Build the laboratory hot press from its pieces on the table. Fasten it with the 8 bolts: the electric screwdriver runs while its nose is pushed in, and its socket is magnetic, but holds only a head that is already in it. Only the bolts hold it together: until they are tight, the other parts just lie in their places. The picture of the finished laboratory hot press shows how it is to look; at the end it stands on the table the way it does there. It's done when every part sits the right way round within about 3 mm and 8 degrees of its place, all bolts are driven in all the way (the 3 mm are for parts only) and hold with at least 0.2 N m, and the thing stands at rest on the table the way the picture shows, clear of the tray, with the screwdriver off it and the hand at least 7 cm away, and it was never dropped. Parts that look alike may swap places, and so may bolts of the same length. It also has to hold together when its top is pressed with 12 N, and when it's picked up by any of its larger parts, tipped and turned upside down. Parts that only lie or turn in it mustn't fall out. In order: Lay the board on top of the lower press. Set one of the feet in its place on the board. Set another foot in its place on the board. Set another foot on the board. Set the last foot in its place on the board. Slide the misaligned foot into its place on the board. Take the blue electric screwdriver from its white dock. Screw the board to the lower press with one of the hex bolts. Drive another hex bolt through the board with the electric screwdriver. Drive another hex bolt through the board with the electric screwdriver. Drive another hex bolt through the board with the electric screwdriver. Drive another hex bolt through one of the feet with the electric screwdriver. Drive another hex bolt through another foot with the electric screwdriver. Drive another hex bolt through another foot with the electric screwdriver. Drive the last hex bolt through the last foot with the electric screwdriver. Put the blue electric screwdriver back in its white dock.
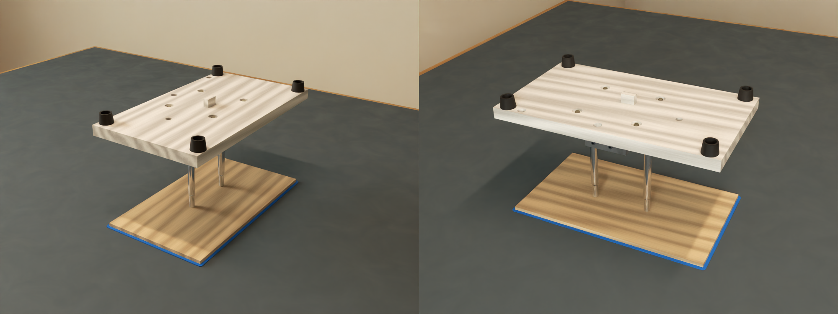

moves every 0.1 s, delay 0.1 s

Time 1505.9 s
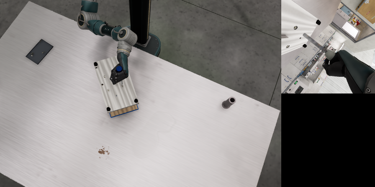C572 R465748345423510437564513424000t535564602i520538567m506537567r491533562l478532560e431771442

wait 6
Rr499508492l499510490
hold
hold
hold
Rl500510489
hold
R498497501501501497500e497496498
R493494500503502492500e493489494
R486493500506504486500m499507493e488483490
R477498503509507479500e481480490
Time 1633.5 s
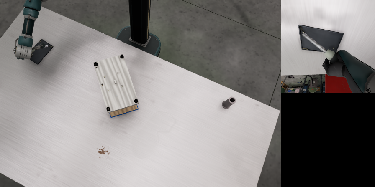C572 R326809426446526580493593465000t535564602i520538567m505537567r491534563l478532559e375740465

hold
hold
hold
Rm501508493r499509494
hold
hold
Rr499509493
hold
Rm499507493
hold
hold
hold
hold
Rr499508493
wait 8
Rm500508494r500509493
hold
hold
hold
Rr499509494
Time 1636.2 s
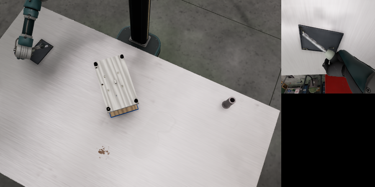C572 R326809426446526580493593465000t535564602i520538567m505537567r491533561l478532559e375740465

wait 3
Rm500507493
Rr498509495
R501496506499504500500l499510488
R501492513498510500500
R501491523498517501500
R501491531498524502500
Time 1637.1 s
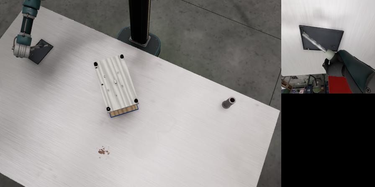C572 R327807431456527586488593464000t535564602i520538567m506537567r490533562l478532559e374739468

R502497535498527502500
R503505534499527502500
R504509528500522502500l500510488
R503507520500517501500
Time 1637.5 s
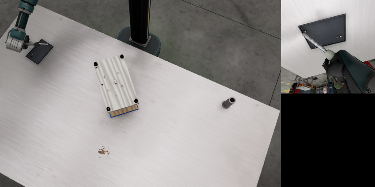C572 R328809445489528595473592470000t535564602i520538567m506537567r490533561l478532559e372741473

R503503512500510501500
hold
Rr499510496
hold
hold
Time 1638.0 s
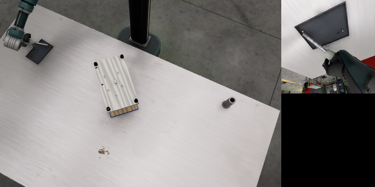C572 R329810447497527596470591473000t535564602i520538567m506537567r491534563l478532559e372742474

Rl500510489
Rr499509494
hold
hold
Ri501506491
hold
Rr499509493
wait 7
Ri500506490
hold
Rr499508493
hold
hold
hold
hold
Rm499508493
hold
hold
Rl500510490
Rr499509495
hold
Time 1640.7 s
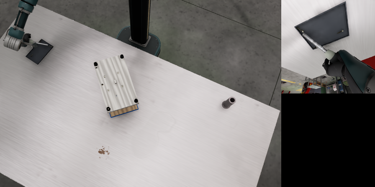C572 R329810447497527596470591473000t535564602i520538567m505537567r491533561l478532559e372742474

hold
hold
Rm500508493
Rl499510489
Rr499509495
hold
hold
hold
hold
Rm501507493
hold
hold
hold
hold
Rr499510495
Rm500507493l500510488
hold
Rm499507493
hold
hold
hold
hold
Rr499510496
hold
hold
Rr499509494
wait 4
Rr499509493
hold
hold
hold
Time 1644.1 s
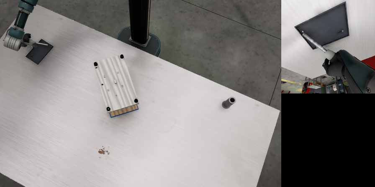C572 R329810447497527596470591473000t535564602i520538567m505537567r491533562l478532559e372742474

Rr499508493
Rm500508493
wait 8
Rr499509495l499510489
hold
hold
hold
hold
Rl500510489
Rr498510496
hold
hold
hold
Rr499509494
hold
hold
hold
Rr499509493
hold
hold
hold
hold
hold
R502499501r500509493
R502503502499502500500m501508493
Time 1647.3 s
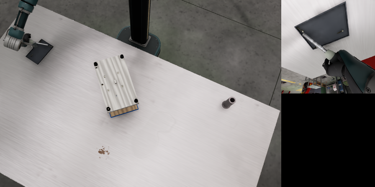C572 R329810447497527596470591473000t535564602i520538567m505537567r490533563l478532559e372742474

R502506503499503499500
R501507502
R502505501r499508493
R503502500500500501500
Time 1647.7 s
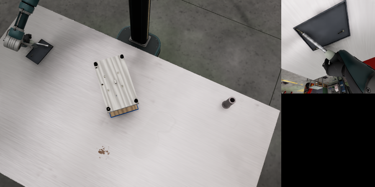C572 R329813448500527596470592474000t535564602i520538567m506537567r491533562l478532559e373744472

R504500501m499508493
R505500501500501501500
R505500501
hold
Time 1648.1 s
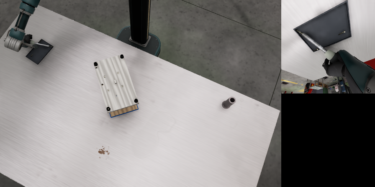C572 R330813448501527596470592474000t535564602i520538567m505537567r491533561l478532559e373744473

hold
hold
hold
Rr498509495
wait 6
Rr499510495
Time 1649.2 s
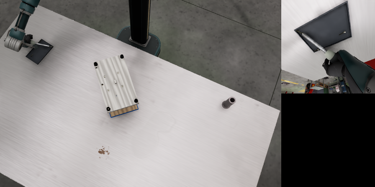C572 R331813448501528596470592474000t535564602i520538567m505537567r490533562l478532559e373744473

hold
hold
hold
Rr499510496
hold
hold
Ri501507491
Rr499509494
hold
hold
hold
Rr500509493
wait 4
Rr499508493
hold
hold
hold
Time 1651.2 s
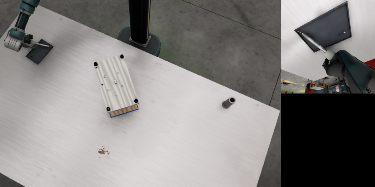C572 R331813448501528596470592474000t535564602i520538567m505537567r491533561l478532559e373744473

hold
hold
hold
Rr498509494
hold
Rr498509495
Ri500506491r499509495
Rm501508493
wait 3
R501500500500499501500m500508493
R500503500495497499500
R499506499489494498500
R498508500486493497500m499508493r499510495e489494523
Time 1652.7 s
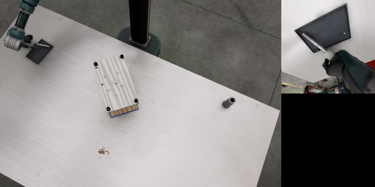C572 R330815447498535594473590466000t535564602i520538567m506537567r491533562l478532559e371743476

R498508500485493497500
R499506499485493499500
R500504498485493501500
R500502497484493503500
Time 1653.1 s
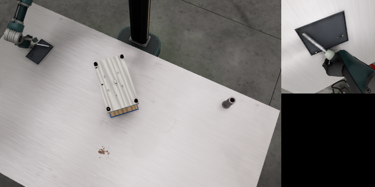C572 R328819446491554584479581446000t535564602i520538567m505537567r491533562l478532559e367741487

R501502497484493503500
R501502497484493502500r499510496
R500503497485493501500
R500503497485493502500
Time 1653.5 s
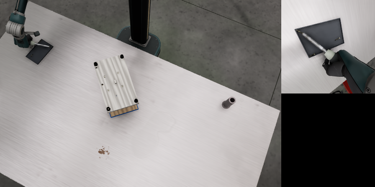C572 R327821444483570569483567428000t535564602i520538567m505537567r491533562l478532559e364739499

R500501497485492503500
R501500497485492503500i501506490r499509494
R501500496485492503500l500510488
R501501495484492502500
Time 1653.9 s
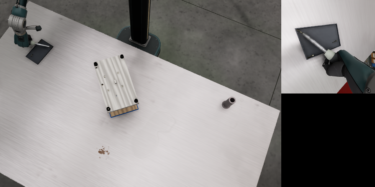C572 R326822441474582551488550414000t535564602i520538567m505537567r491534563l478532559e363737509

R501502495484492502500
R501501495485492502500r499508493
R501500495485491503500i500506490
R501500495485491503500
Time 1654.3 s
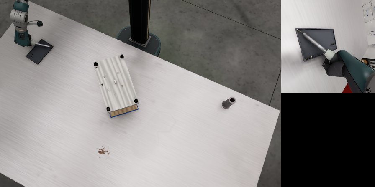C572 R326823438468590529497530405000t535564602i520538567m505537567r491533563l478532559e364736517

R501501495485492502500
R502502494485492500500
R502503494485491499500m500508493
R501502494485491500500
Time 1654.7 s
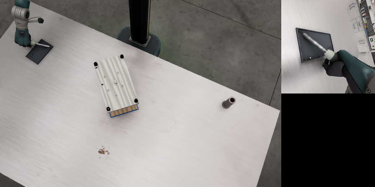C572 R325825434467594506508509401000t535564602i520538567m505537567r491533563l478532559e364736521

R502500494485492501500
R502500494485492502500l499510489
R503499494485492502500
R503498494485492503500
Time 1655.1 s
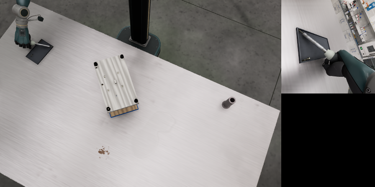C572 R325825431468593483518488402000t535564602i520538567m505537567r491533563l478532559e366740525

R503497495485493503500r499508493
R502498497490495503500
hold
hold
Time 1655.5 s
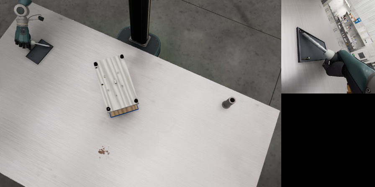C572 R325824428468589468525475406000t535564602i520538567m505537567r491533562l478532559e370748528

hold
hold
hold
hold
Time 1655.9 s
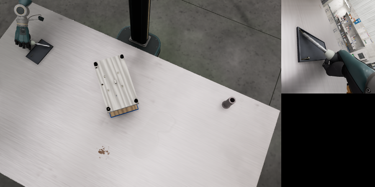C572 R325824428468589468525475406000t535564602i520538567m505537567r491533561l478532559e370748528

hold
Rl500510489
Rm501508493
hold
hold
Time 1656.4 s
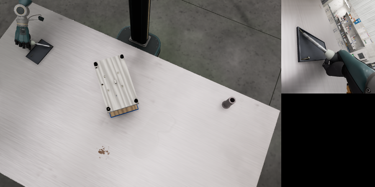C572 R325824428468589468525475406000t535564602i520538567m506537567r491533561l478532559e370748528

Rr499509495l500510490
R503498501m500508493
R503497501
R503496501
R503496500m499508493
R503496500
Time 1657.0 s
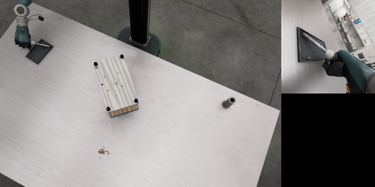C572 R325823429467589468525475406000t535564602i520538567m506537567r491533562l478532559e369747528

R503496500
R503496500r498509495
R503496500
R503496500
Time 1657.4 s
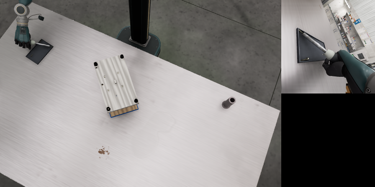C572 R326823429467589468526476406000t535564602i520538567m505537567r490533562l478532559e369746529

R503496500i501506490
R502495500
R502495500r499509494
R502494500
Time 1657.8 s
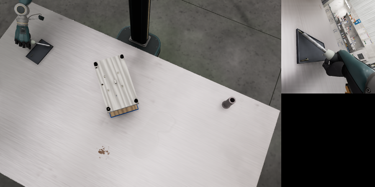C572 R326822428467589468526476407000t535564602i520538567m505537567r490534563l478532559e369746529

R501494501
R500494501r499508493
R499493501l499510489
R498493501
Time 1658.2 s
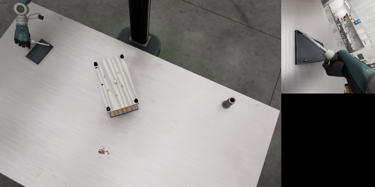C572 R326820428467589468526476407000t535564602i520538567m505537567r490534563l478532559e369744529

R499493501r500508493
R500494501
R501496500m500508493
hold
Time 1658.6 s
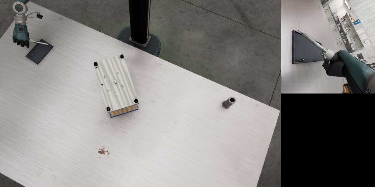C572 R325818429467589468526476407000t535564602i520538567m505537567r491533562l478532559e368743530

hold
hold
hold
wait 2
Ri500506490l500510489
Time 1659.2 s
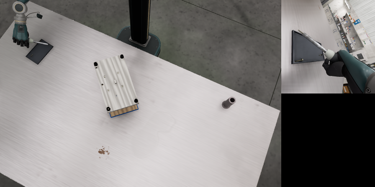C572 R325818429467589468526476407000t535564602i520538567m505537567r491533562l478532559e368743530

Rr498509495
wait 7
Rm501508493r499509495
hold
hold
hold
hold
Rm500507493
hold
Rm499507493
hold
hold
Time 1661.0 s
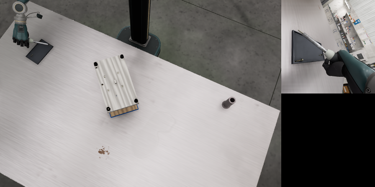C572 R325818429467589468526476407000t535564602i520538567m505537567r491533562l478532559e368743530

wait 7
Rl499509489
hold
hold
hold
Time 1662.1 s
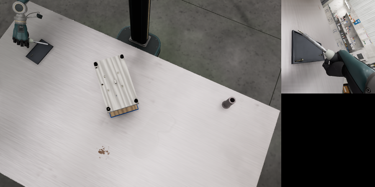C572 R325818429467589468526476407000t535564602i520538567m505537567r491533562l477532559e368743530

hold
Ri501506491r500509495
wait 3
Rr499509495l500509489
hold
Rm500508493
Rr498509495
Ri500506490
hold
Rl501509488
hold
hold
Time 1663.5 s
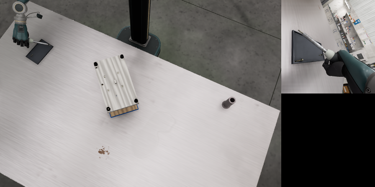C572 R325818429467589468526476407000t535564602i520538567m505537567r490534563l478532559e368743530

hold
hold
Rl500509489
hold
hold
hold
Rr499509493
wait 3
Rl500509490
Rr499508493
hold
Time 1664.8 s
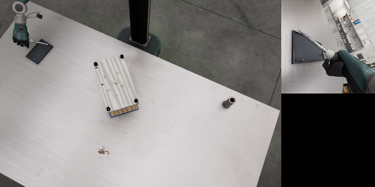C572 R325818429467589468526476407000t535564602i520538567m505537567r491533563l478532559e368743530

hold
hold
hold
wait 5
Rr499509495
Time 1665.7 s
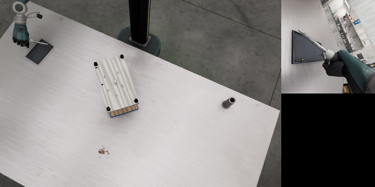C572 R325818429467589468526476407000t535564602i520538567m505537567r491533562l478532559e368743530

hold
hold
hold
Rl500508490
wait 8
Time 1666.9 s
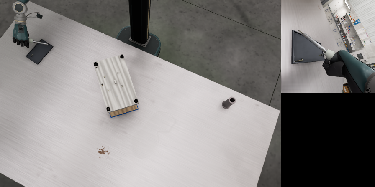C572 R325818429467589468526476407000t535564602i520538567m505537567r491533562l478532559e368743530

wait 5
Rr499510495
hold
hold
hold
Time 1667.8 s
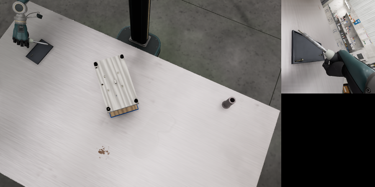C572 R325818429467589468526476407000t535564602i520538567m505537567r491533562l478532559e368743530

hold
R504496498500499500500
R509492493500498500500
R516488488500495501500
R522486484499493502500
R529485479499491502500
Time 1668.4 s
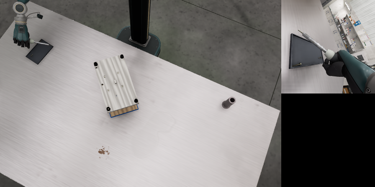C572 R329815425467588466531476408000t535564602i520538567m505537567r491533562l478532559e368742529

R534483474499489503500
R538482470498487504500
R541483469497487504500
R543482469497487505500e497502485
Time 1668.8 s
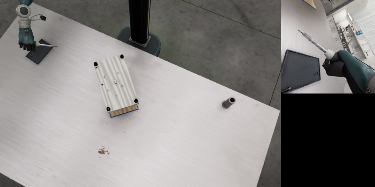C572 R343809413469586459546476415000t535564602i520538567m505537567r491533562l478532559e367742525

R543480470497487506500
R542477471497487506500i501506490
R542477471497487506500
R541476472496487507500
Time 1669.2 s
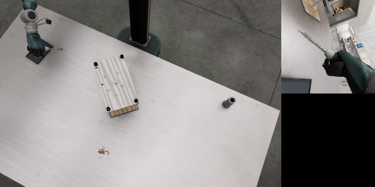C572 R360801400470581449563477426000t535564602i520538567m505537567r491533562l478532559e366742518

R542476475495488508500e498500482
R541473478495488508500
R541470479494489508500
R541469480494489508500
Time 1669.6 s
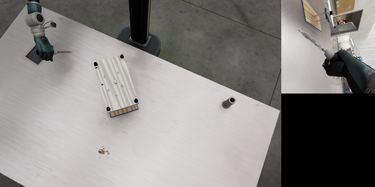C572 R376791389471574439578481440000t535564602i520538567m505537567r491533562l478532559e365742511

R541469481494489509500i500506490
R540467482493490509500
R540466483492491509500
R539464485492491509500e500497480
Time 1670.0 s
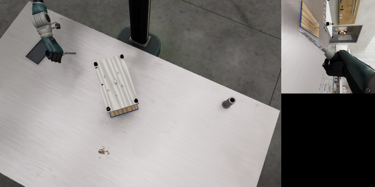C572 R392778380472563428588487454000t535564602i520538567m505537567r491533562l478532559e365743503

R539464486492491509500
R538463487491491509500
R536462489491492510500
R536460491490493510500
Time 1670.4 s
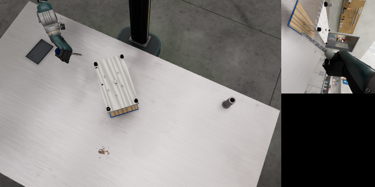C572 R407762374474549417594494467000t535564602i520538567m505537567r491533562l478532559e365742494

R537459492490493509500l501509490
R537463493489493509500
R538469495488493509500
R538482497487494509500
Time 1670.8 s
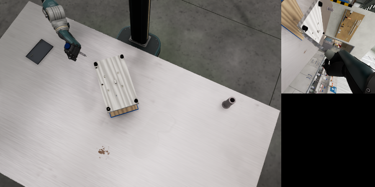C572 R422746370476532408597504476000t535564602i520538567m505537567r491533562l478532559e368742485

R536496499488495508500
R529506501490496507500r498509495l500508490
R522507502492496505500
R513504502495498503500
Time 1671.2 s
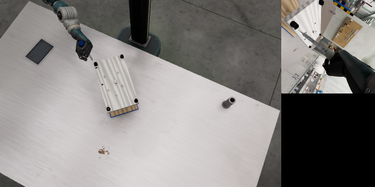C572 R435744369480514403598511482000t535564602i520538567m505537567r491533562l478532559e372750481

R506502501
R503500501
hold
hold
hold
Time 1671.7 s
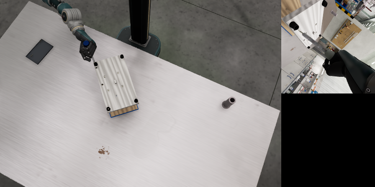C572 R437745369481511402598513483000t535564602i520538567m505537567r490533562l478532559e372752481

hold
hold
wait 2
Rr499509495
hold
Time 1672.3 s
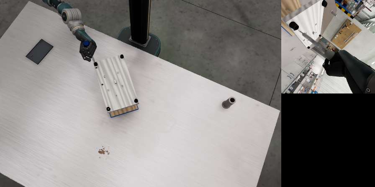C572 R437745369481511402598512483000t535564602i520538567m505537567r490533562l478532559e372752481

hold
hold
Rl500508489
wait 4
Rr499510496
hold
Rm501507493
hold
hold
Rr499509495
Rm500507493
hold
Rm499507493
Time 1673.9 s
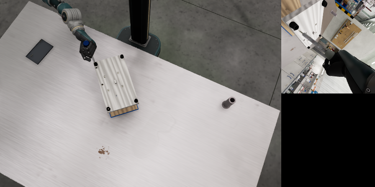C572 R437745369481511402598512483000t535564602i520538567m505537567r491533562l478532559e372752481

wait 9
Ri501506490
hold
hold
hold
hold
hold
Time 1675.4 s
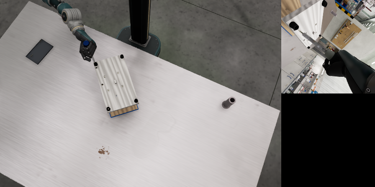C572 R437745369481511402598512483000t535564602i520538567m505537567r491533562l478532559e372752481

hold
Ri500506490
hold
hold
Rl501508489
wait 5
